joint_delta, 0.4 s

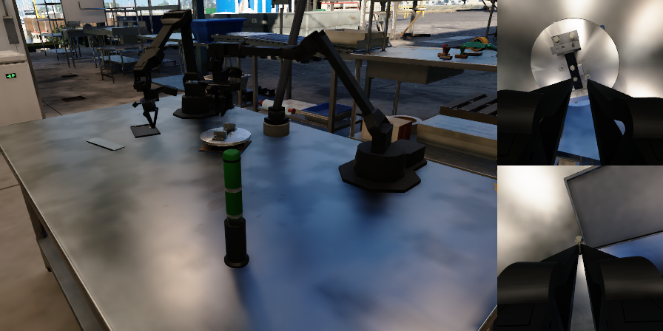R joints 27 7 118 6 56 -127, 354 -304 42, -6 6 -100, -49 -87 -2, 3. L joints 71 39 51 -1 91 88, 234 -29 121, 1 3 -100, 29 -96 -3, 17. Camera 915 945 438, -58 -71 -40, -77 64 -3

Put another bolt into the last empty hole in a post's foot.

R505531455550526633497 L432505434504555284500
